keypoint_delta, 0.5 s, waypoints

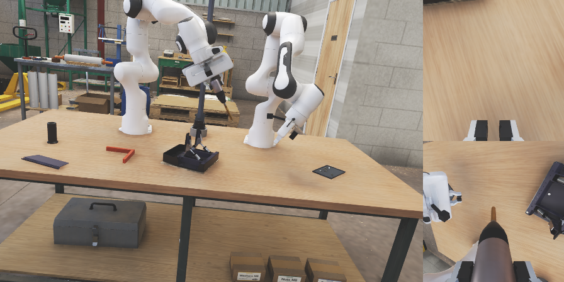R 35 163 1318, 52 86 -3, -86 52 2, 37. L 335 382 1331, -49 87 2, 34 17 92, 11. Camera 527, 3 30 95, 99 -10 0

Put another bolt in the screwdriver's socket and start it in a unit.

R445488461403558504407510504 L602532505565522490542521505
